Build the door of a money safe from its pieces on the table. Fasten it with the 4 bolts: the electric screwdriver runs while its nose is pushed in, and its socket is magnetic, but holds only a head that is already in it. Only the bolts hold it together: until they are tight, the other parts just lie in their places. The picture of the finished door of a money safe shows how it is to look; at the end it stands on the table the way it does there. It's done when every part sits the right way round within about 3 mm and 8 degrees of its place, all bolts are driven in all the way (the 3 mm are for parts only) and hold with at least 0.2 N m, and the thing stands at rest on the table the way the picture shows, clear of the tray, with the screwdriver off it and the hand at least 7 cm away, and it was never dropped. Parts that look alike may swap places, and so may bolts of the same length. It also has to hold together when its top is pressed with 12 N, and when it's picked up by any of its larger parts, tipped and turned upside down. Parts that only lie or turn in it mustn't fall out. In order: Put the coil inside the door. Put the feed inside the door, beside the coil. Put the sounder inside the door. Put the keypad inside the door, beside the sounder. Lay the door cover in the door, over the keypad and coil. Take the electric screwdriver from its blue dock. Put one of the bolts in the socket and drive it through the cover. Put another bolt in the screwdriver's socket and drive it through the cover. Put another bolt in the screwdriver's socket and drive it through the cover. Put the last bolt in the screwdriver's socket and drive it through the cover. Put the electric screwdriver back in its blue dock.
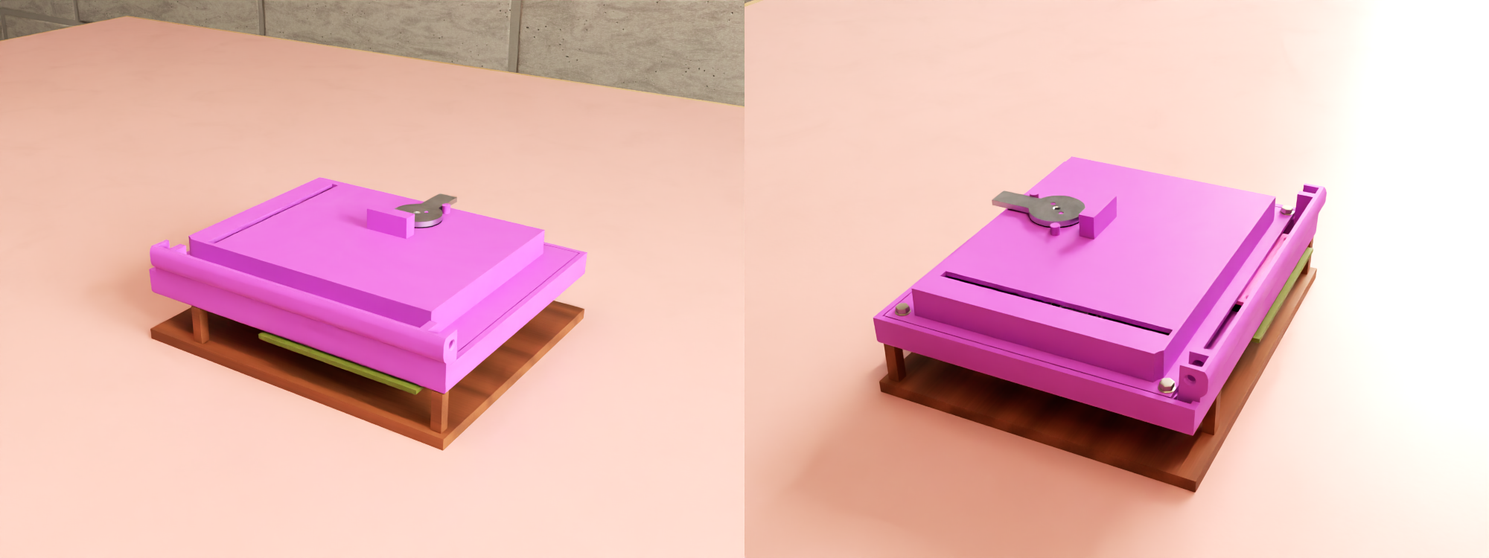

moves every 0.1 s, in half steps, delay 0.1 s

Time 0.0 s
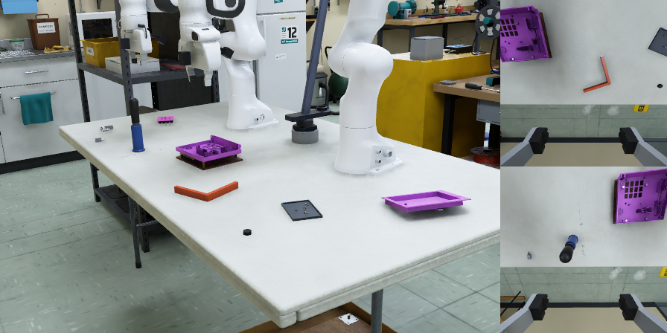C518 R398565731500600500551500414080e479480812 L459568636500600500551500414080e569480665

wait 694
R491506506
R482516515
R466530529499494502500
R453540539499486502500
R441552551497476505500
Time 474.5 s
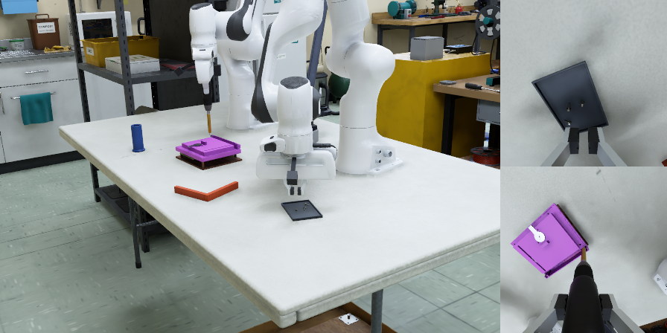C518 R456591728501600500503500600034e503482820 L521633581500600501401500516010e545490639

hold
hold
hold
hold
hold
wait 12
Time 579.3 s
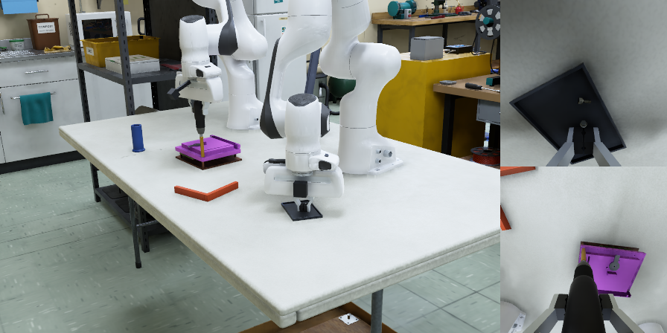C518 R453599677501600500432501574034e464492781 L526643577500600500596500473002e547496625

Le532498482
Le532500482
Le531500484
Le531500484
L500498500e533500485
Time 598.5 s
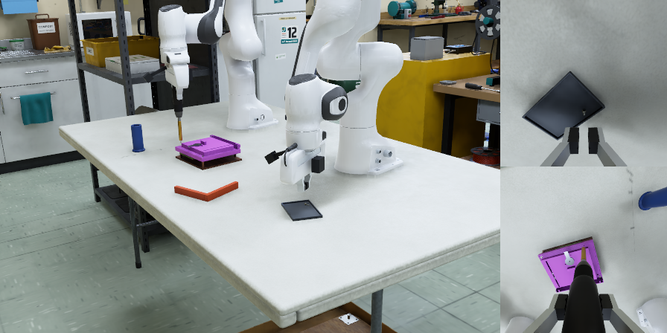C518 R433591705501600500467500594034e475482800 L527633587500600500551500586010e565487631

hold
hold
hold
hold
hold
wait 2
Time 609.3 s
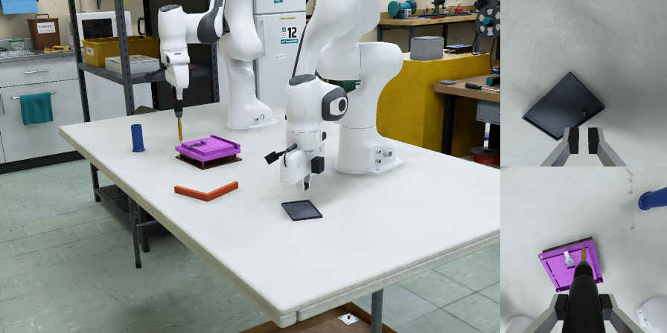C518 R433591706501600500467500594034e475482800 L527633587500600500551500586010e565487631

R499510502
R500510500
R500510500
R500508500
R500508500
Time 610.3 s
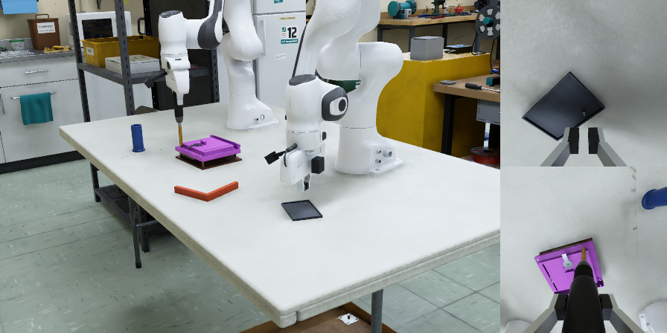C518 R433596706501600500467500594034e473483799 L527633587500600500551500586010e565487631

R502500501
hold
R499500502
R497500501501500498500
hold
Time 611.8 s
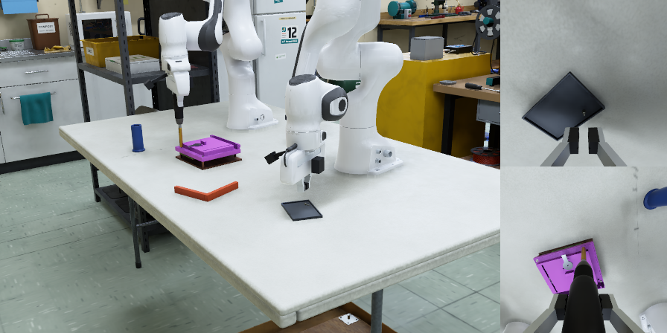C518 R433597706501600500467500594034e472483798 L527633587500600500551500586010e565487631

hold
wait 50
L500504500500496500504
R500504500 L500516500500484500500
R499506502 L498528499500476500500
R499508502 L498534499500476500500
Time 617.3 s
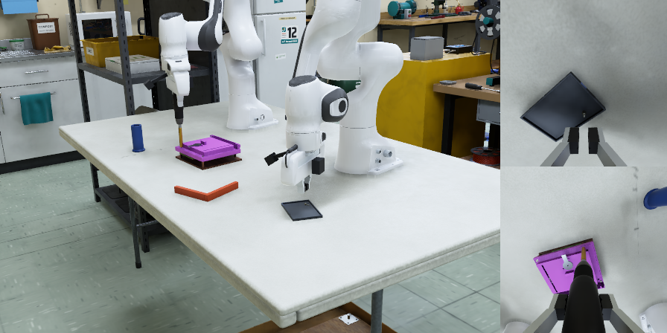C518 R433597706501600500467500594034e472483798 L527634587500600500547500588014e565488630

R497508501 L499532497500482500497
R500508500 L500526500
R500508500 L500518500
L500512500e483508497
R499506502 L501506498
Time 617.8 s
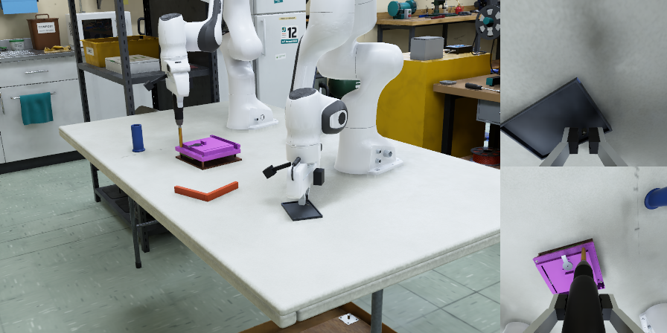C518 R433598706501600500467500594034e471483798 L527642587500600500535500594011e558493624

L502504501
Le491500504
hold
R500508500 L498500499
hold
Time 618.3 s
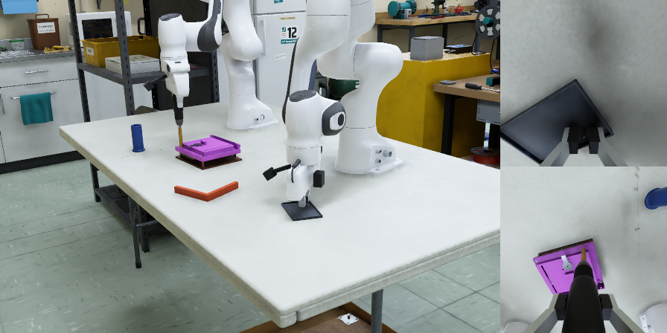C518 R433598706501600500467500594034e471483798 L527643587500600500535500594011e555493624

hold
hold
L500500500500500500489
hold
R502506501
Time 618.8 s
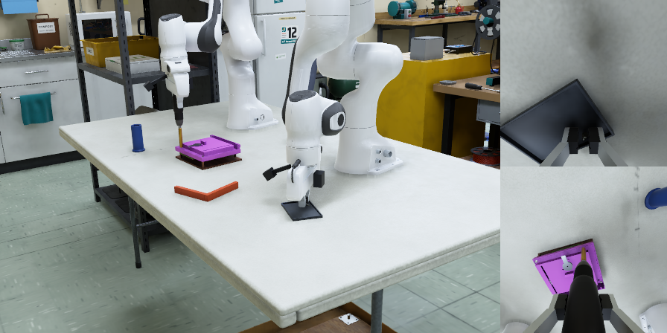C518 R433598706501600500467500594034e471483798 L527643587500600500535500594011e555493624

hold
hold
hold
hold
hold
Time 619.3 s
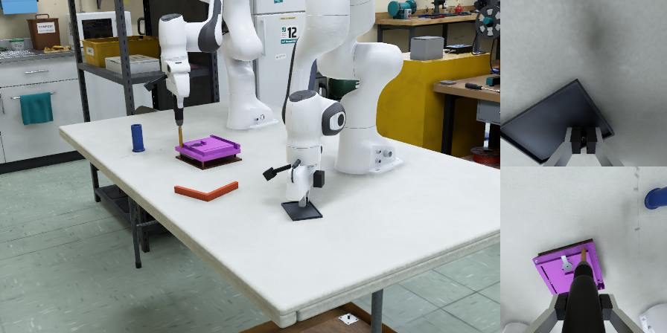C518 R433598706501600500467500594034e471483798 L527643587500600500535500594006e555493624

hold
R500506500
hold
hold
hold
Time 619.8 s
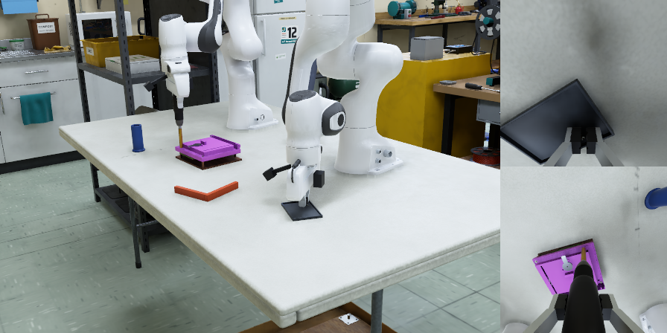C518 R433598706501600500467500594034e471483798 L527643587500600500535500594006e555493624

hold
hold
R500506500
hold
hold
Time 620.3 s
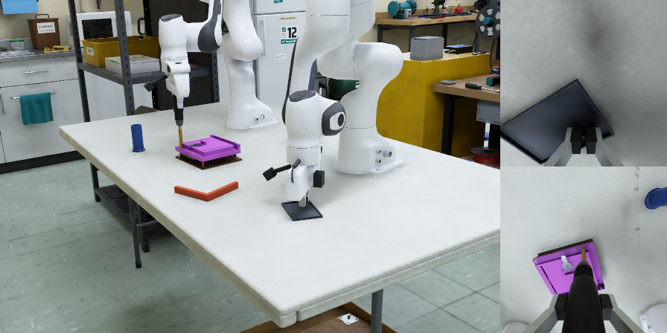C518 R433598706501600500467500594034e470483798 L527643587500600500535500594006e555493624

R501506503
hold
hold
R500506500
hold
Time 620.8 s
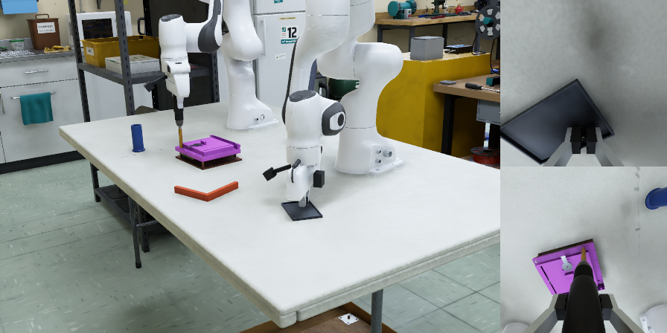C518 R433598706501600500467500594034e471483798 L527643587500600500535500594006e555493624

R500506500
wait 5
R502508501
hold
hold
hold
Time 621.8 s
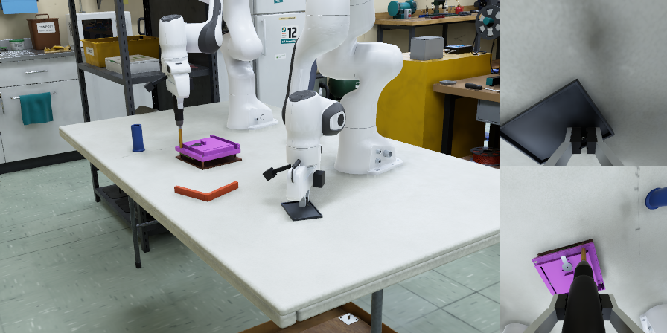C518 R433599706501600500467500594034e470484798 L527643587500600500535500594006e555493624

hold
hold
hold
hold
hold
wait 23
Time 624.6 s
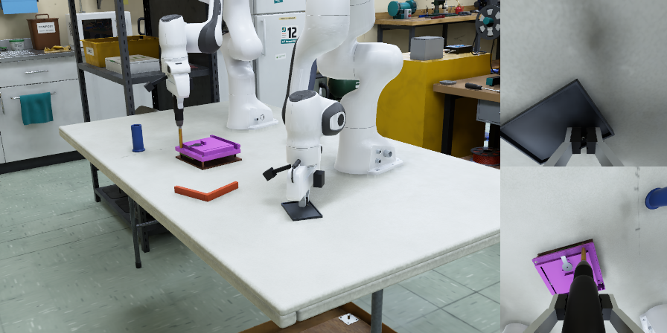C518 R433599706501600500467500594034e470484798 L527643587500600500535500594006e555493624

hold
L494500499
L483498497e490500505
L478498498
L482500499
L491502499e488502504
hold
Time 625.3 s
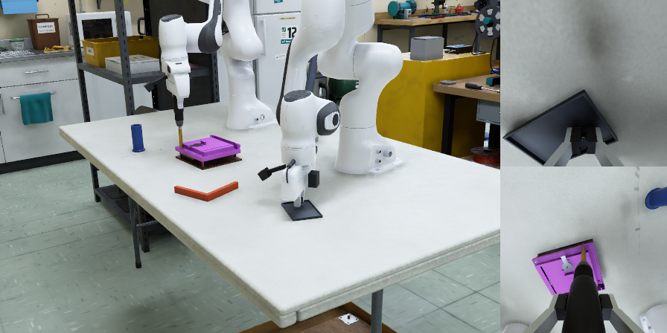C518 R433599706501600500467500594034e470484798 L523643586500600500535500594006e553494624

hold
hold
L500500500500500500515
L500500500500500500504
hold
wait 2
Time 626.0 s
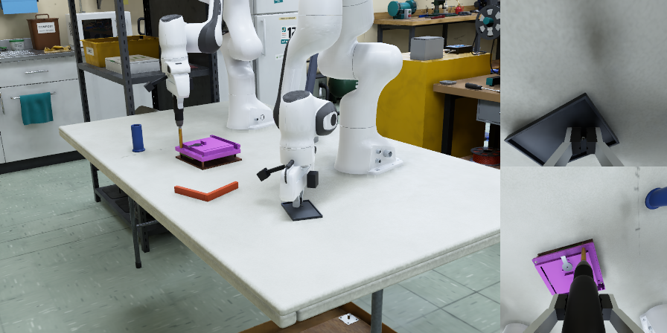C518 R433599706501600500467500594034e470484798 L523643586500600500535500594006e552494625

hold
L505502499
L511502497
L515502495e499500502
L517500492
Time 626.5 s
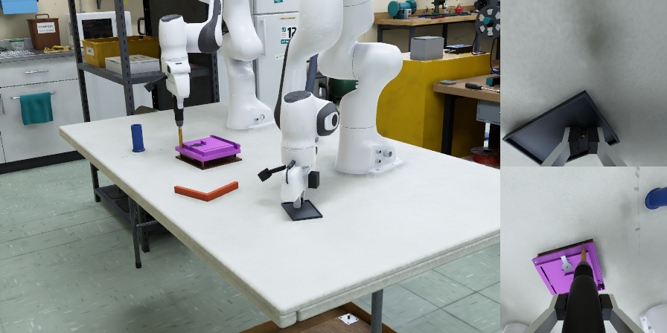C518 R433599706501600500467500594034e470484798 L524643586500600500535500594010e552494624

L516500493
L512500496
hold
L501500498e493500503
L501500498500500500490
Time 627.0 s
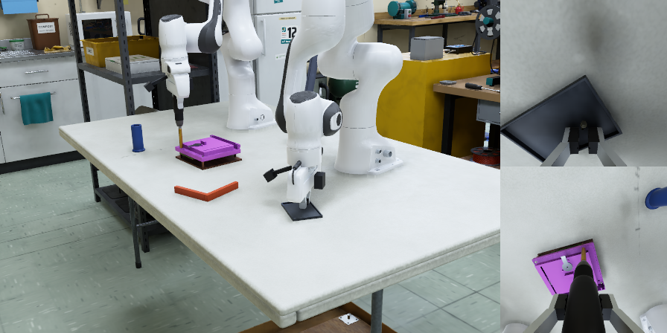C518 R433599706501600500467500594034e470484798 L527643585500600500535500594010e553494624

L500500500
hold
hold
hold
hold
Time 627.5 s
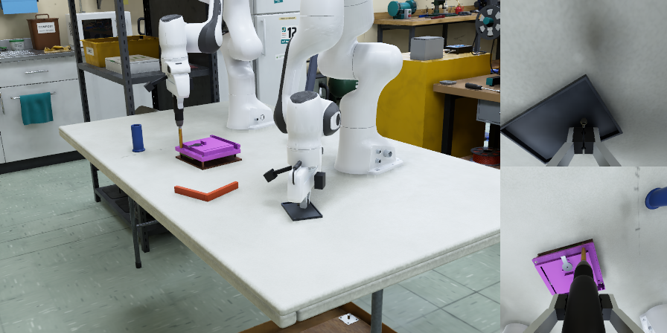C518 R433599706501600500467500594034e470484798 L527643585500600500535500594002e552494625

hold
hold
hold
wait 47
R499506502 L500496500
R499502502 L500482500
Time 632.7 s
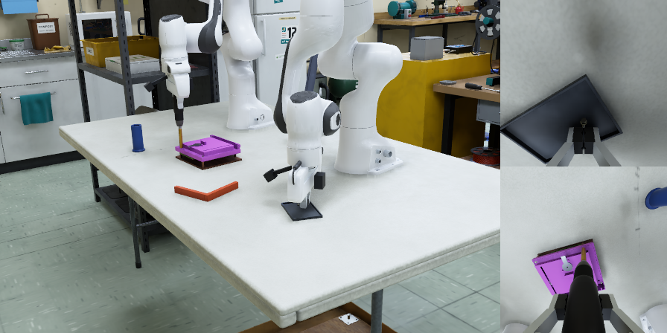C518 R433599706501600500467500594034e470484798 L527643585500600500535500594002e552494625

R499498502 L496462502e514474539
R502498501 L494440506501504503500
R501500498 L483424516503508507500
R502500497504500500500 L469420532506512513500
R501500491507500500500 L452426552509514515500
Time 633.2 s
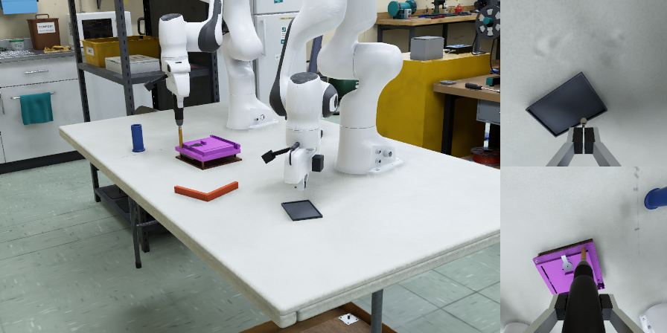C518 R433598706501600501467500594034e471483798 L524629587496600501539501592002e559486636

R502500485514500499500 L441442570510518518500
R504502479519500500500 L435456580510520518500
R505502473521500501500 L436462585512520519500
R504504470522500499500 L436462585515522518500
R504504467522500499500 L435462584518522520500
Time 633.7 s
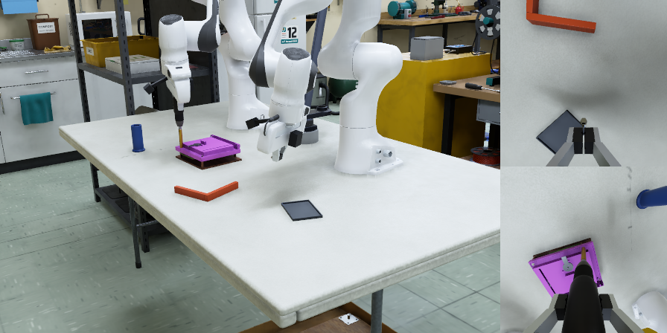C518 R434598701498599517468483593034e464487793 L509616606480597511553501585002e565480658

R502506466522500499500 L433460583518524520500
R503506469519500500500 L432458580520524521500
R501506475514500499500 L429460581520524521500
R503504483509498501500 L428464583522526521500
R503502488504500500500e485514486 L431468587522526521500
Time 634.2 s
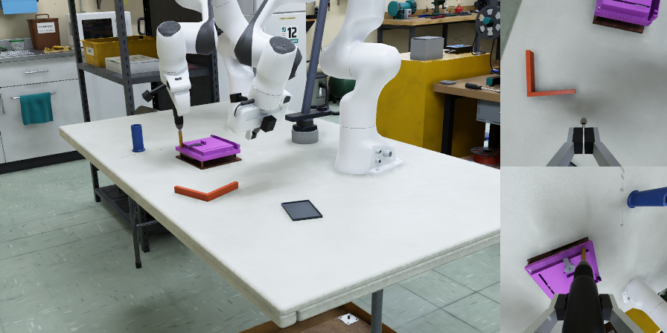C518 R434600694498593536468465588034e455496781 L491605628468589531570500571002e570480668

R503496490 L434474586524526519500
R501486494499500497500 L434482586525526517500
R501474498 L431490587527526517500
R498460503499506502500 L430498588527526517500
R498442511493522500500 L430504591526524516500
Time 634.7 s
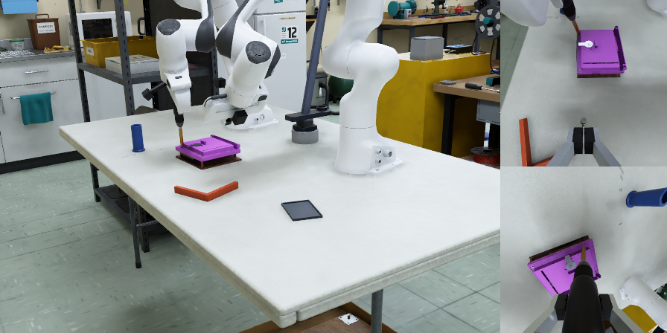C518 R435597692498593537468464588034e453497779 L473600650466575557585499552002e566480665

R497430520486540501500 L430510591527524514500
R493432535480556502500 L433516588528524512500
R490442548476566504500 L433520583527524509500
R487450553477570507500 L432520585527522509500
R487454555478572510500 L431520587525522508500
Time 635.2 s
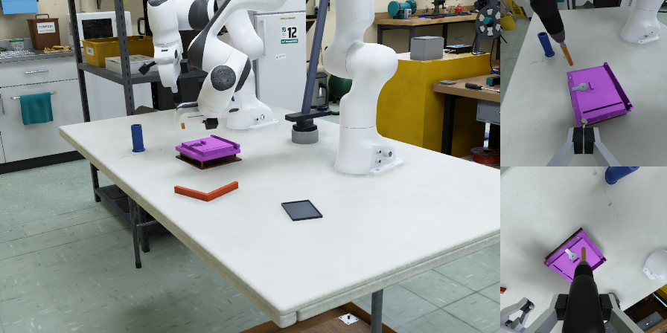C518 R433581700508598519512480597034e465486793 L455604673474556579595499531002e547486654

R485454559480572514500 L434522586526520507500
R483452558482564515500 L434522586525520506500
R487456553488548512500 L432524585523518505500
R490464543493532507500 L432524585521518504500
R494478529 L441524588520516503500
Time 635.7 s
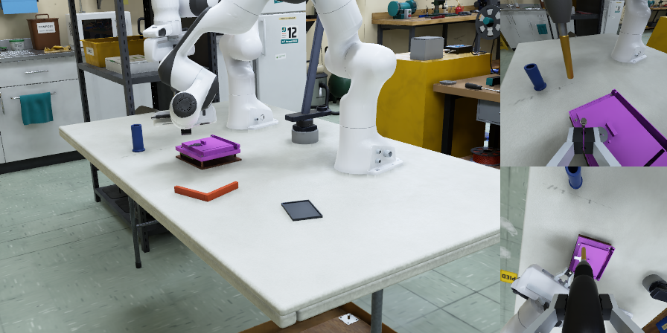C518 R429569715503600499564499577034e490480809 L437609696489536593599499512002e525500645

R495486516501504503500 L454520587518512501500
R499492509502500501500 L473512579513508501500
L488506563509506501500
L496502542
L498502522503500499500
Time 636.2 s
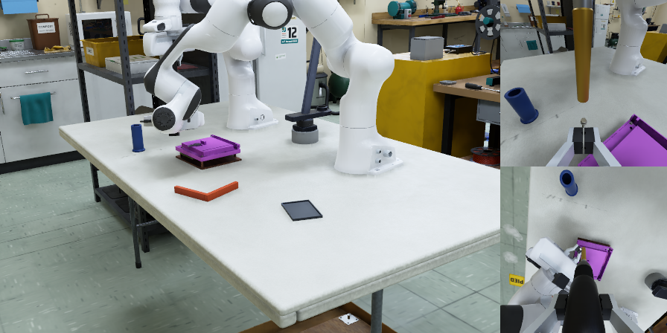C518 R429567718501600499567500574034e495480812 L429612716499524597600500501002e512515646

R500498500 L500500512
L500500507
L500500504
hold
hold
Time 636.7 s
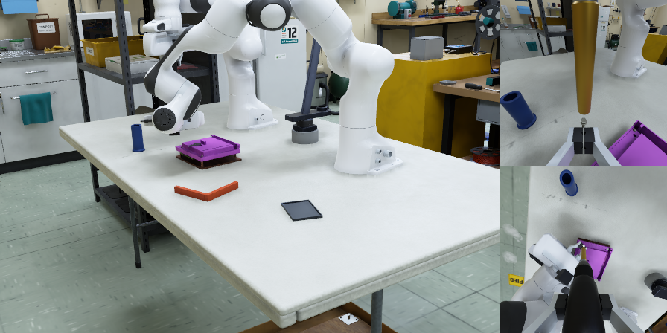C518 R429567718501600499567500574034e495480812 L429612718498523597600499502002e511515647

hold
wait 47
R499504502
R500512504
R500518504
R502516501
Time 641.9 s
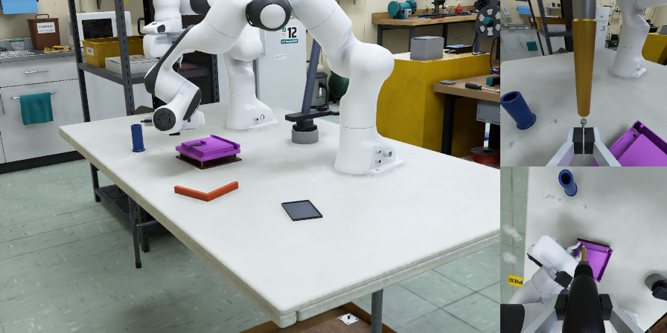C518 R429569719501600499567500574034e495480812 L429613718498524597600499502002e511515647

R501512498
R501508498
R498506499500492500500
R497504498500480500500
R498502499500474500500 L500498500
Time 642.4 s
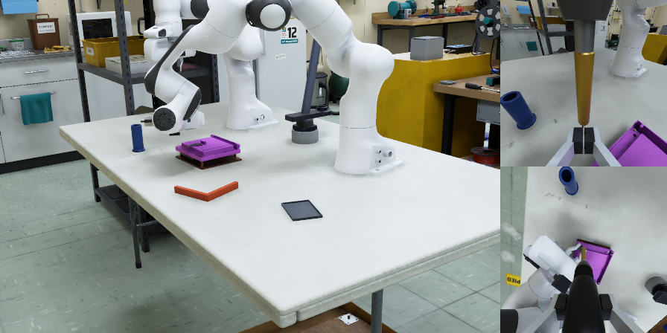C518 R429571718501600499563500577034e494480811 L429613718498524597600499502002e511515647

R501502498500474500500
R502502501499474502500
R503502502499472502500 L500498500
R501500503500472500500
R499500502500472500500
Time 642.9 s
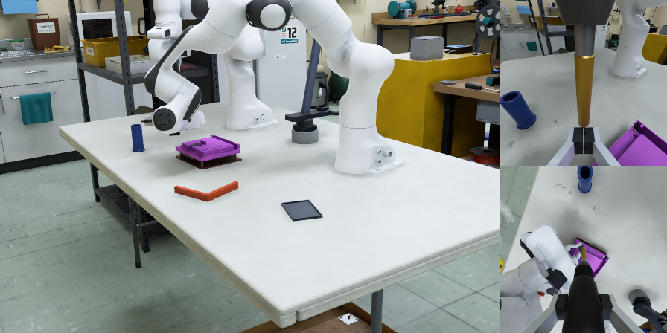C518 R429572718501600499541501591034e493480812 L429613718498524597600499502002e511515647

R496500502500474500500
R497500501502474501500
R498500499502472501500
R501500498502472501500
R502500501502474501500
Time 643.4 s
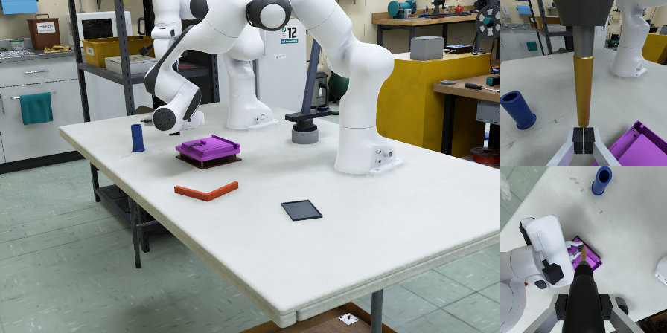C518 R429572719502600499516501599034e491480812 L428612718498524597600499502002e511515647

R502500501500474500500
R501500503500472500500
R502498501502472501500
R500498500500472500500
R500498500497474501500
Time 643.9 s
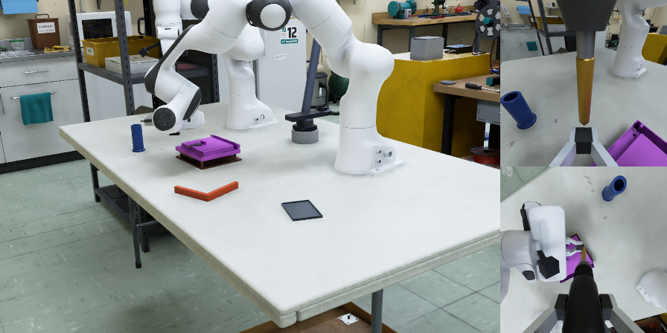C518 R429572719501600500490500600034e491480812 L428612718498524597600499502000e511515647

R500498500498474499500
R501498498500508500500 L500500500
hold
hold
hold
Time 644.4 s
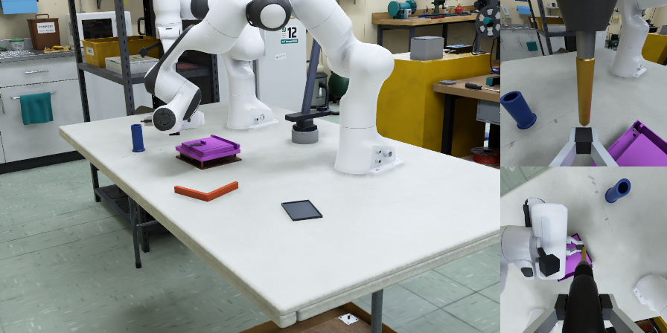C518 R429572719502600500486500599034e491480813 L429612718498523597600499502000e511515647

R500498500
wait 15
L501498491
L501494475
R503490499500498500500 L502490450496502500500
R508480495 L505488430490508501500
R527484483500486500500 L514486412480516502500
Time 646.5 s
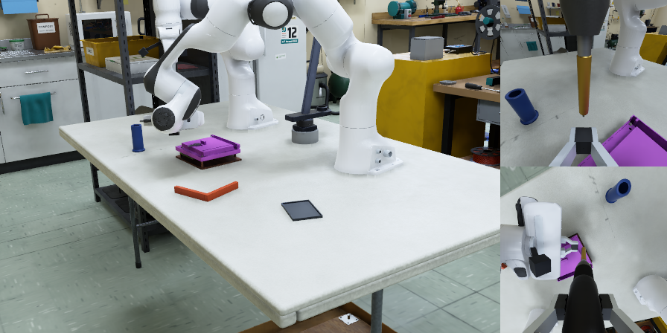C518 R429572719502600500486500599034e491480813 L429611713499525597600499501000e512514645

R554502472500468500500 L528488400473522502514
R576518464502448501500 L534490394466528503510
R587522462500434500500 L536494391462530505500
R592524460500428500500 L535492393458534507500
R593522458500426500500 L537490394456536511500
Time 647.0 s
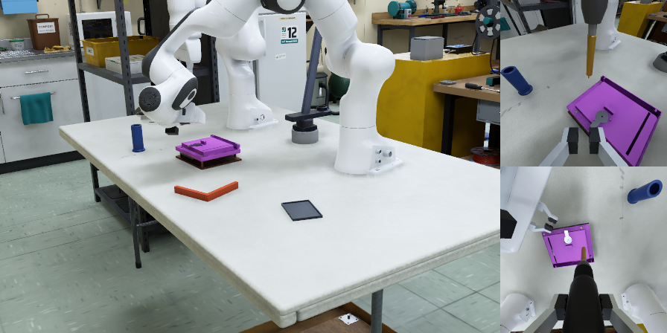C518 R444573712501600501452500588034e492480813 L436609687516548586598500482012e519506644

R589524461500424500500 L537488394456538515500
R588524460498424499500 L535488393456538518500
R589526458498426499500 L534488390457538521500
R589526458500430500500 L533488389458538523500
R575532466500444500500 L531488388458538526500
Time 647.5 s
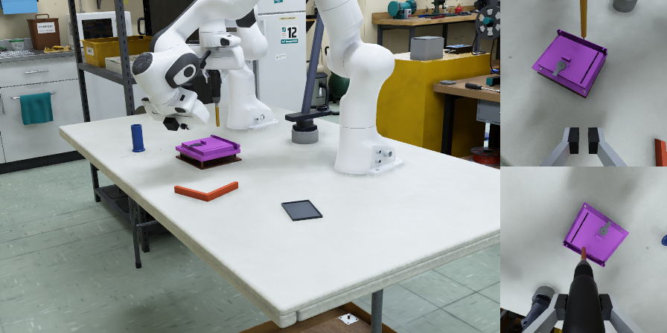C518 R468580701500600501406500535034e489480808 L445606658529579554587501451010e528497647

R548542475500462500500 L530486389462536528500
R522540487499478497500 L529486391465534530500
R506528494 L530486389468534530500
R498516499 L531488392472532530500
R497510501 L531488392475528529500
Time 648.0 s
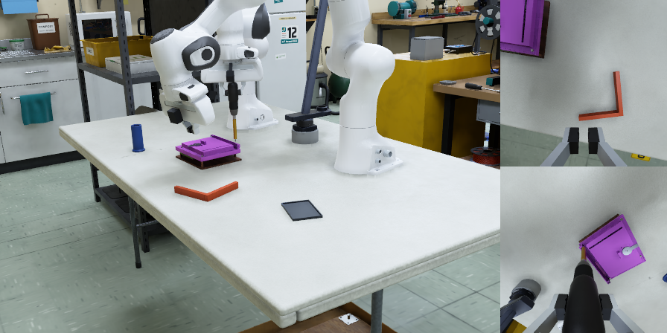C518 R480589695500600501400500503034e484482799 L453602629517597517566501425010e541489651

L529490406481522524500
L525492421487514518500
L517496445491508511500
L510498469
L504498486
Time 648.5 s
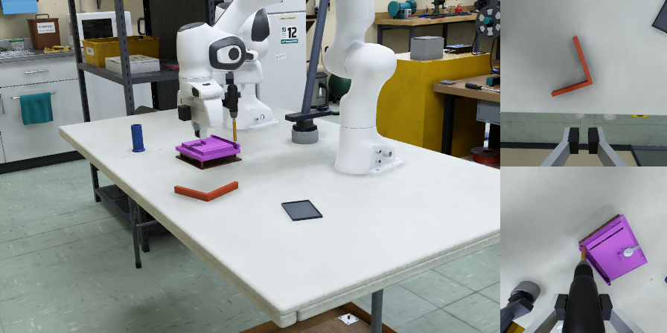C518 R479590695500600501400500503034e483482799 L460600607500600501552501415010e549485650

L501498491500500500500
hold
hold
hold
L500500500
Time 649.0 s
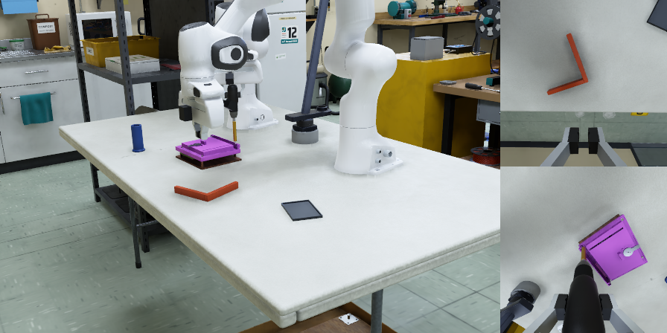C518 R479590695500600501400500503034e483482799 L460600604500600501552501414010e550485650

hold
hold
hold
hold
hold
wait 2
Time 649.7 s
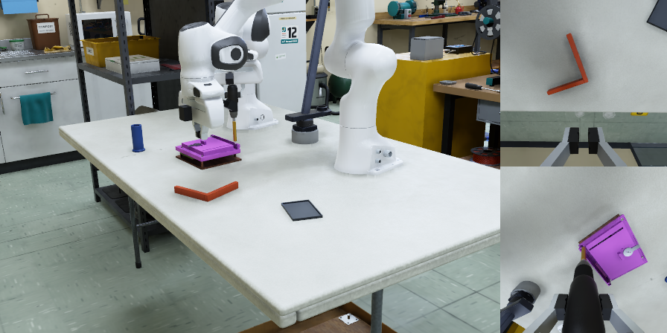C518 R479590695500600501400500503034e483482799 L460600604500600501552501414010e550485650

hold
hold
hold
hold
hold
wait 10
